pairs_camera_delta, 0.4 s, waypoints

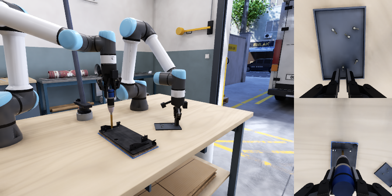R -188 -24 858, 0 97 23, 71 -16 68, 35. L 173 136 977, 0 98 22, 0 -22 98, 12. Camera 379, 0 -98 -22

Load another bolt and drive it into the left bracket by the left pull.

R: position x=+0 y=-1 z=+0 rotation rx=+0.1 ry=+0.1 rz=+0.0 grip=-10 | L: position x=+2 y=-1 z=+0
